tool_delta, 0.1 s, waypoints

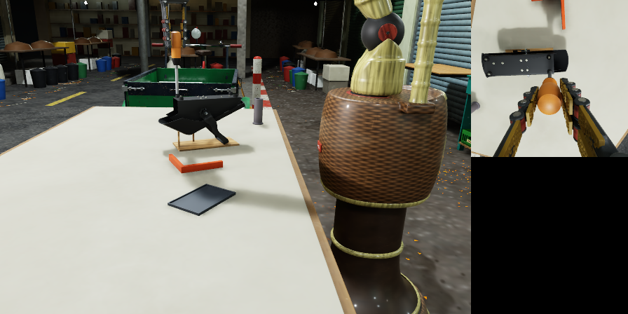R -197 41 1333, 1 100 0, -92 1 -38, 36. Base. Camera 400, 0 31 95, 100 -1 0

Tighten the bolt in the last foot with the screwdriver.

R514499492500500500484 B500499500
